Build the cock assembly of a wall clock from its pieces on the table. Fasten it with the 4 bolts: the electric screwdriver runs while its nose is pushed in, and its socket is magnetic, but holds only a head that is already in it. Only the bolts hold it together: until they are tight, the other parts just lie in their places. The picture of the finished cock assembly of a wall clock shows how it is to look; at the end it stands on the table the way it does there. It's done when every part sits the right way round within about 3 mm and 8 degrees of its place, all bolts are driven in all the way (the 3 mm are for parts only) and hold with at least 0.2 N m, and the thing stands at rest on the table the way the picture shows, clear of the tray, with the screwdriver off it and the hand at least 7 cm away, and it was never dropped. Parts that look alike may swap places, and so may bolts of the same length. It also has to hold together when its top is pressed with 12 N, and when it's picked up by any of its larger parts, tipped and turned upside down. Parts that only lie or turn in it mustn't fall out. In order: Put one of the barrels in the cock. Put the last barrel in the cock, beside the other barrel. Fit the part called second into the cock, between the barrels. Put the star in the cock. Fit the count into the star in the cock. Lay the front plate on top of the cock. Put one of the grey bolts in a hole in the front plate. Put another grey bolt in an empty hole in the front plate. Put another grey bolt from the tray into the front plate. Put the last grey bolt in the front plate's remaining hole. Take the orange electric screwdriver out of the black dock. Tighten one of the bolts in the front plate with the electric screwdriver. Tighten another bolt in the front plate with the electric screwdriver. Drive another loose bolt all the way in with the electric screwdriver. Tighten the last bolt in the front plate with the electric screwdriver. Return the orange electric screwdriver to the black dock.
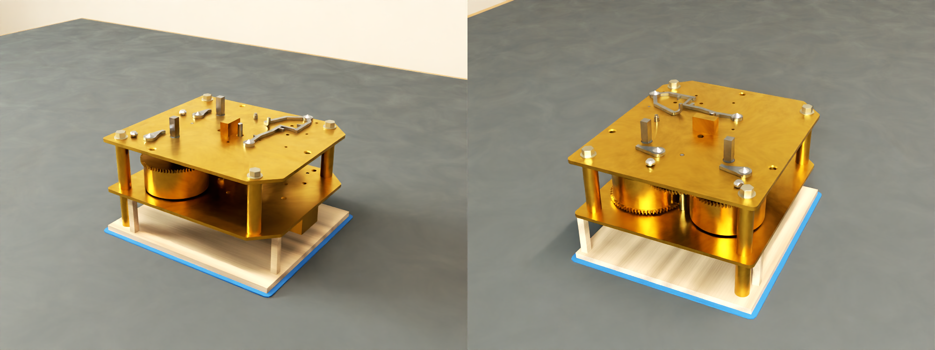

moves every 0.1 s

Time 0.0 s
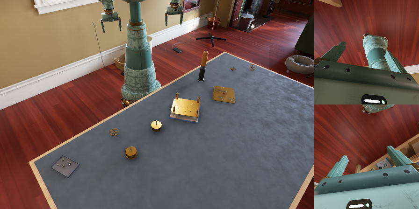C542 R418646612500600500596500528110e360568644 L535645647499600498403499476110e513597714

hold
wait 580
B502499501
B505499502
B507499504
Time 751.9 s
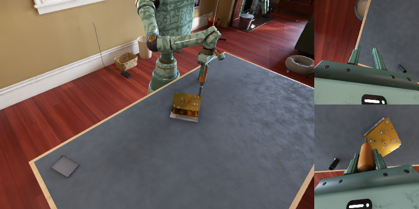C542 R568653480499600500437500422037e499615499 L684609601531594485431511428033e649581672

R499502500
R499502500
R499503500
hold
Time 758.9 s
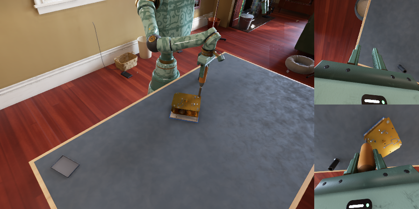C542 R568655480499600501437500422037e499616499 L684609601531594485431511428033e649581672

R499493501
R499486501
R499479501
R499478498
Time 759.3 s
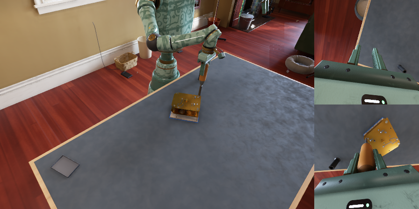C542 R568650480499600500437499422037e498613497 L684609601531594485431512428033e649581672

R497483491
R495490480
R491495469
R488497461
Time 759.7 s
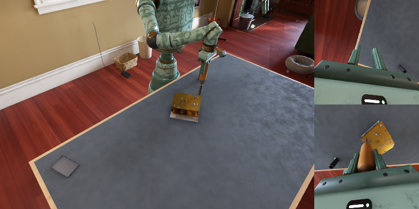C542 R565646472499600501437500422037e499610496 L684609601531594485431511428033e649581672

R486498457
R486499459
R488499468
R492500478
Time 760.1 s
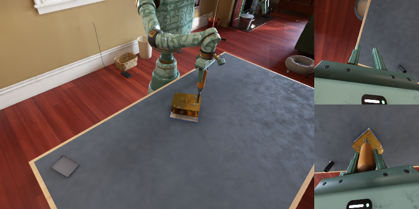C542 R560646456499600501437500422037e501607496 L684609601531594485431512428033e649581672

R496505489
R498508496
R499505499
hold
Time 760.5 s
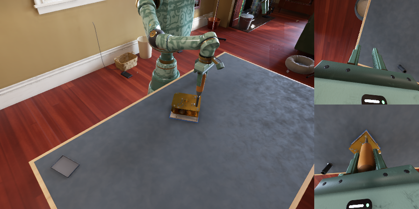C542 R559649452499600500437499422037e502608496 L684609601531594485431511428033e649581672

hold
hold
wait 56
R501500500
R503501498
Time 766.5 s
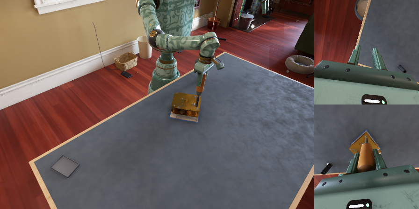C542 R559649452499600500437499422037e502608496 L684609601531594485431511428033e649581672

R504502498
R504502498499500499500
R503502500
R501502500
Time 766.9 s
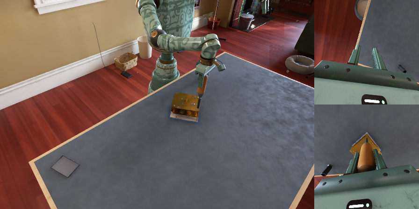C542 R561651451500600500437500422037e504608497 L684609601531594485431511428033e649581672

R500502500
R500501501
R499500501
hold
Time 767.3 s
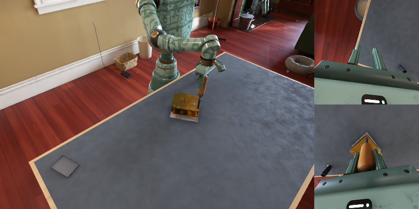C542 R561652451499600500437499422037e504608497 L684609601531594485431511428033e649581672

R500500499
hold
R501499500
hold
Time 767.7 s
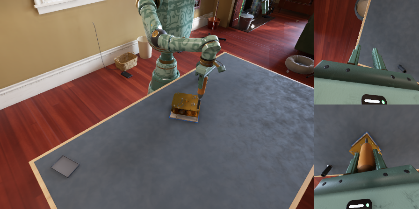C542 R561652451499600500437499422037e505608497 L684609601531594485431511428033e649581672

hold
R499499500
hold
R499500500
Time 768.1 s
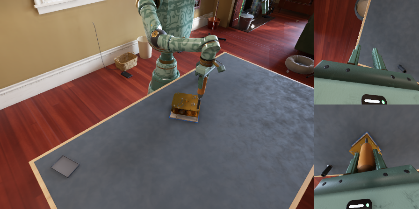C542 R561652451499600500437500422037e504608497 L684609601531594485431511428033e649581672

R500501499
R500502499
hold
R500503500
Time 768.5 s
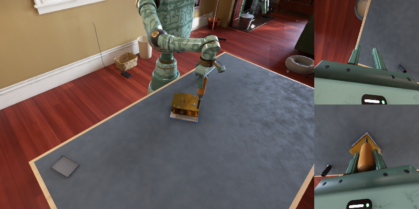C542 R561652451499600500437500422037e505608497 L684609601531594485431511428033e649581672

R500503500
R500503499
R500503499
R500504499
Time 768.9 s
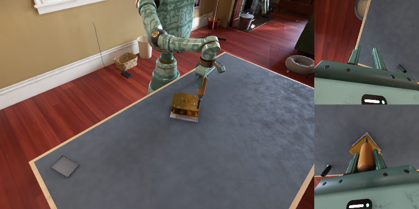C542 R561652451499600500437500422037e505608497 L684609601531594485431511428033e649581672

hold
R499504499
hold
R499504499
R499504500
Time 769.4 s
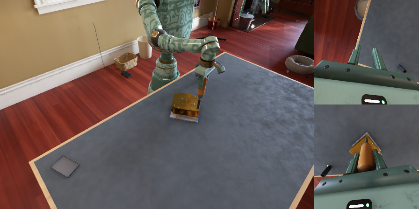C542 R561653451500600501437500422037e505608497 L684609601531594485431511428033e649581672

R498504500
hold
R499505499
hold
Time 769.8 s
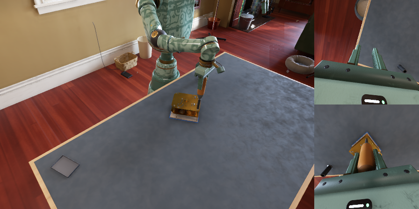C542 R560653451500600500437500422037e504609497 L684608601531594485431511428033e649581672

R500506499
hold
R500507499
hold
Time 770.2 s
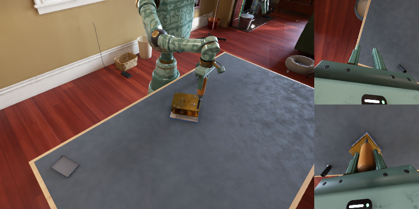C542 R560653451500600501437500422037e505608497 L684608602531594485431511428033e649581672

R499508499
R499509499
hold
R500500499500500500500
hold
R500501499
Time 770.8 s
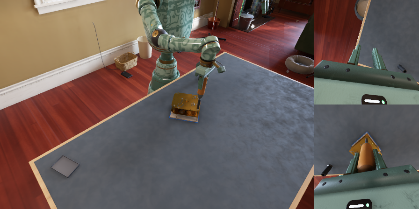C542 R561652451499600501437501422037e505608497 L684609601531594485431511428033e649581672

hold
hold
hold
hold
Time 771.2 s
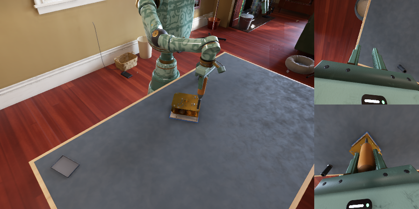C542 R561652451499600501437500422037e505608497 L684608601531594485431511428033e649581672

hold
hold
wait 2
R499500500
R499498500
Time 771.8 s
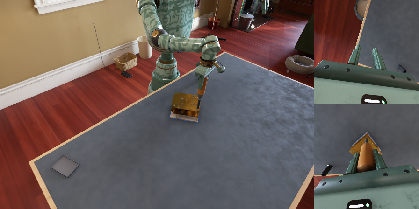C542 R561652451499600501437500422037e505608497 L684609601531594485431511428033e649581672

R499497500
R499496500499500500500
R499494500
R499494501
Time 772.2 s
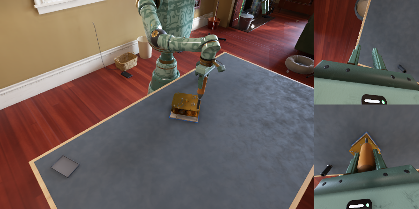C542 R560651451499600500437500422037e504608497 L684609601531594485431512428033e649581672

hold
R499498500
R500499499
hold
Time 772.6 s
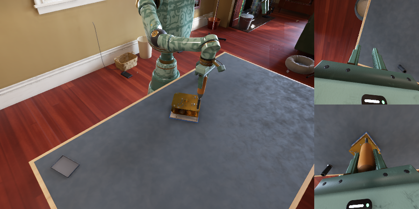C542 R560651450499600500437500422037e504608497 L684608601531594485431512428033e649581672

R501499500
R501499501
R500499502
R499499502
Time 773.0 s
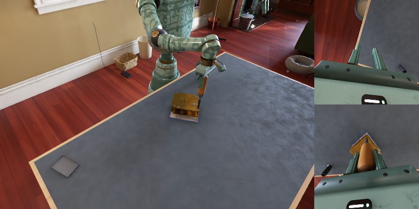C542 R561651451499600500437500422037e505608497 L684609601531594485431511428033e649581672

hold
R499499499
R500500499
R500500500
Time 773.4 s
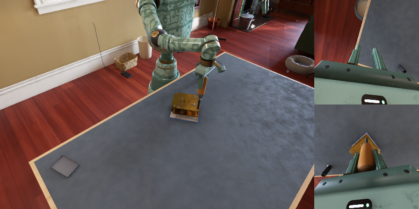C542 R561651450500600500437500422037e505608497 L684609601531594485431511428033e649581672

hold
R499499500
R499500500
hold
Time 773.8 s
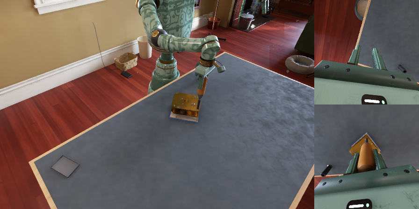C542 R560652450499600500437500422037e505608497 L684608601531594485431511428033e649581672

R500501501
R501501500
hold
R500501500
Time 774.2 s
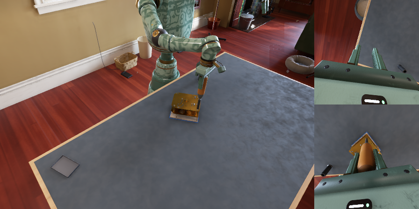C542 R561652450499600501437500422037e505608497 L684609601531594485431511428033e649581672

R499502500499500499500
hold
R499502499
hold
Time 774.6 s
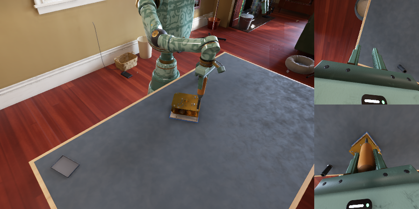C542 R560652451500600501437500422037e505608497 L684609601531594485431511428033e649581672

R500503500
hold
R500503500
R499504499
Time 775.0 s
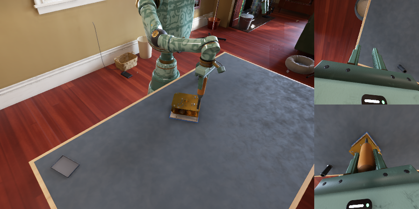C542 R560652451499600500437500422037e505608497 L684609601531594485431511428033e649581672

hold
R499504499
R499505499
hold
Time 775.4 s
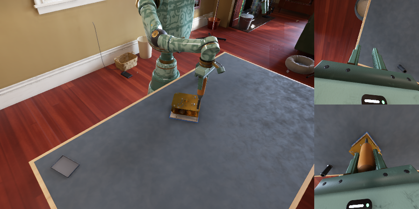C542 R560653451500600501437501422037e505608497 L684608601531594485431511428033e649581672

R499505499
R500506499
hold
hold
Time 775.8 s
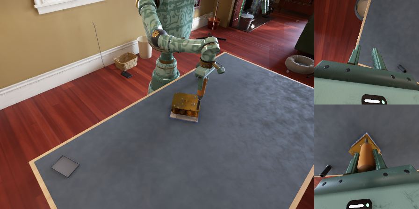C542 R560654451499600501437500422037e505609497 L684609601531594485431511428033e649581672

hold
hold
hold
hold
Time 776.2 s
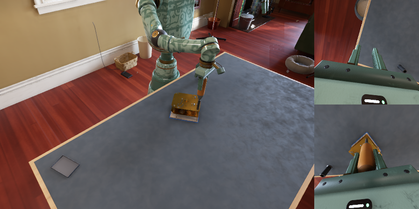C542 R560654451500600501437500422037e505609497 L684608601531594485431511428033e649581672

hold
hold
hold
hold
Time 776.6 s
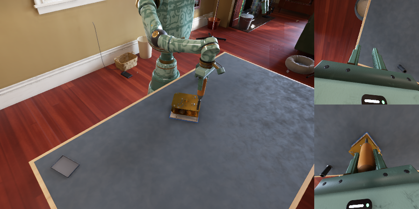C542 R560654451500600501437500422037e505609497 L684608601531594485431511428033e649581672

hold
hold
hold
hold
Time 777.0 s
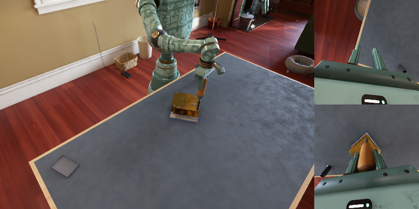C542 R560654451500600501437500422037e505609497 L684608601531594485431511428033e649581672

hold
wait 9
R500502499
hold
R500503500
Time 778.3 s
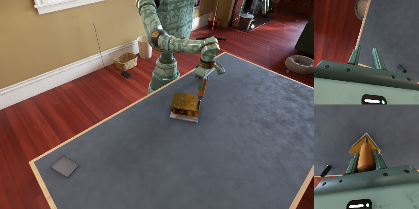C542 R560654451499600501437500422037e505609497 L684608601531594485431511428033e649581672

hold
R499503500
hold
R499503500
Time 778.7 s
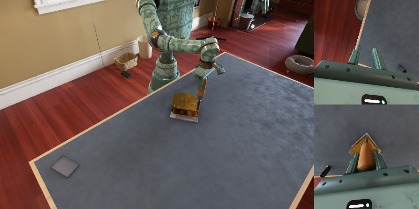C542 R560654451500600500437500422037e505609497 L684609601531594485431511428033e649581672

R499503500499500500500
R499504500
hold
R500503499
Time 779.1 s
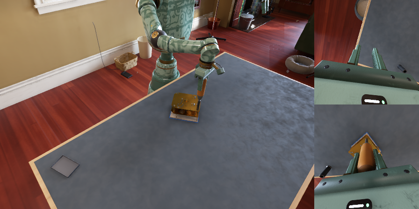C542 R560655451500600500437500422037e504609497 L684609601531594485431511428033e649581672

R500503499
hold
R499503499
R499504499
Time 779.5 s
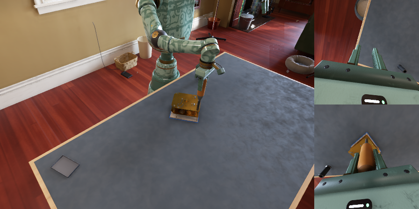C542 R560655451500600500438500422037e505609497 L684609601531594485431511428033e649581672

hold
R500505499
hold
R500505500
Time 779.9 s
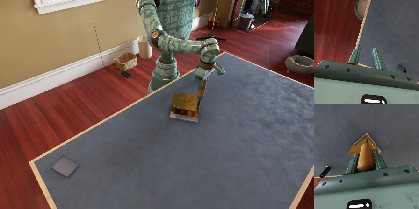C542 R561655451499600500437500422037e505609498 L684608602531594485431511428033e649581672

R499505500
hold
hold
R499505499499500500500
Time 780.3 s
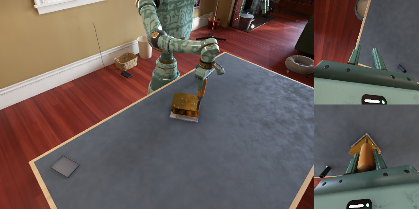C542 R560655451500600500437500422037e505610498 L684609602531594485431511428033e649581672

hold
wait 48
R499500499
R498492499
R498485499
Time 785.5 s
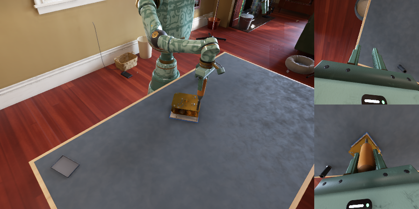C542 R560654451500600500437500422037e504609497 L684609601531594485431511428033e649581672

R499481499
R496479501
R491483503
R479489506
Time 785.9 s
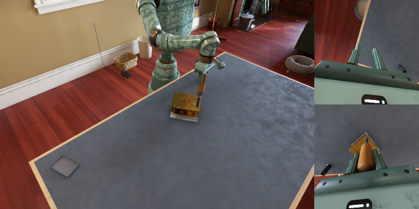C542 R559647451499600499437499422037e502607496 L684609601531594485431511428033e649581672

R468495509
R458498512
R452498513
R452497514
